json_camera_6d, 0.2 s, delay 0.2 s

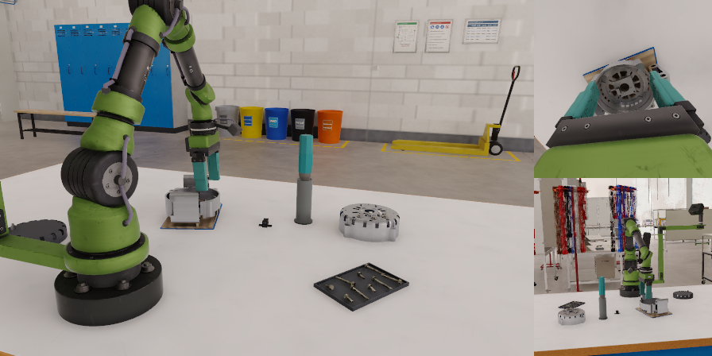R -151 7 1049, 5 97 26, -19 26 -95, 90. Camera 383, 1 -97 -26
{"arm": {"position": [-0.151, 0.007, 1.049], "rotation": [0.981, -0.001, -0.192, -0.185, 0.260, -0.948], "gripper": 0.090}}

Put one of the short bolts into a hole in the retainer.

{"arm": {"position": [-0.081, 0.006, 0.994], "rotation": [0.881, -0.026, -0.473, -0.455, 0.229, -0.860], "gripper": 0.090}}
